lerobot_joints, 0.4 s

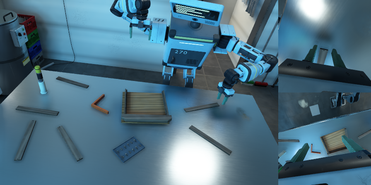R joints 35 115 35 120 -47 107 -136, 310 -362 381, 0 0 -100, 0 100 0, 110. L joints 109 56 -91 121 79 -84 -1, 433 246 40, 1 0 -100, 91 41 1, 49. Torso joints 355. Base. Camera 1578 -273 937, -78 -4 -63, -11 99 7
{"right_j1.pos": 34.6, "right_j2.pos": 114.7, "right_j3.pos": 35.0, "right_j4.pos": 120.3, "right_j5.pos": -47.3, "right_j6.pos": 106.6, "right_j7.pos": -136.0, "right_grip.pos": 100, "left_j1.pos": 109.2, "left_j2.pos": 56.1, "left_j3.pos": -90.9, "left_j4.pos": 121.2, "left_j5.pos": 78.8, "left_j6.pos": -84.4, "left_j7.pos": -0.5, "left_grip.pos": 44, "t1.pos": 354.6, "forward.pos": 0.0, "left.pos": 0.0, "turn_left.pos": 0.0}

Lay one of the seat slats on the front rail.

{"right_j1.pos": 34.5, "right_j2.pos": 114.6, "right_j3.pos": 34.8, "right_j4.pos": 120.6, "right_j5.pos": -47.5, "right_j6.pos": 106.4, "right_j7.pos": -136.0, "right_grip.pos": 100, "left_j1.pos": 108.8, "left_j2.pos": 48.9, "left_j3.pos": -91.8, "left_j4.pos": 116.6, "left_j5.pos": 77.9, "left_j6.pos": -83.9, "left_j7.pos": 2.3, "left_grip.pos": 44, "t1.pos": 356.3, "forward.pos": 0.0, "left.pos": 0.0, "turn_left.pos": 0.0}
